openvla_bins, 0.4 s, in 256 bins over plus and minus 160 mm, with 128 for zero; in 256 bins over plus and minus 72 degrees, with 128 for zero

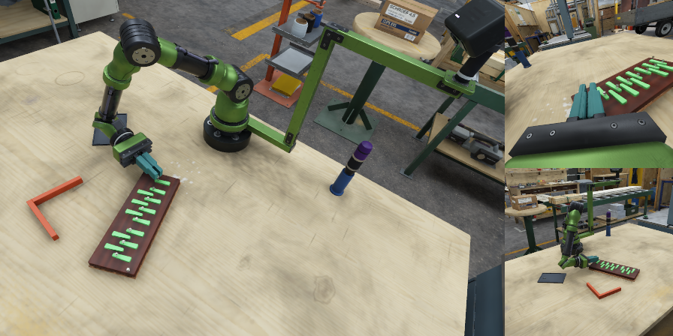R -267 12 786, 73 66 -17, -61 52 -60, 6. Camera 1460, 18 -64 -74

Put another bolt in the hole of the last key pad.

128 129 129 128 128 128 0
